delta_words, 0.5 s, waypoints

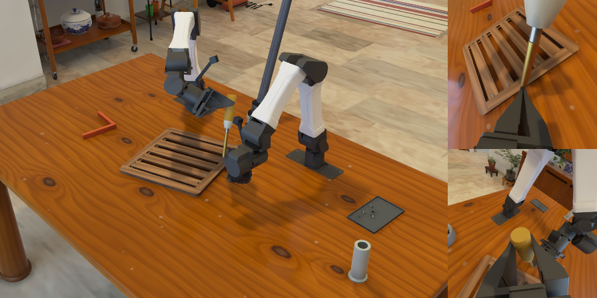R 10 805 1544, 85 45 -29, -4 -48 -87, 31. L -11 958 1448, -51 69 51, 86 39 33, 1. Camera 1026, -1 54 84, 100 2 0

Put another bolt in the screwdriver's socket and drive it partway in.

R left 13 down 23 away 36 tipnear 14 ccw 6 close 10 L up 1 tipaway 0 close 1
